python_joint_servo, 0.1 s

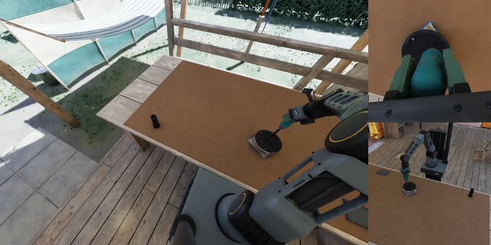R joints 19 23 98 18 47 124, 553 -128 240, 29 14 -95, 43 -90 0, 37. Torso joints 480. Base. Head 25 56. Camera 3 197 736, 51 24 -83, 42 -91 0
arm.servo_j([0.338, 0.401, 1.704, 0.312, 0.817, 2.163])
arm.gripper.move(0.037)
torso.move(0.480)
base.move(0.000, 0.000, 0.000)
head.move(0.437, 0.977)

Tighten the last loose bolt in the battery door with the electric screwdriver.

arm.servo_j([0.337, 0.408, 1.711, 0.314, 0.803, 2.159])
arm.gripper.move(0.028)
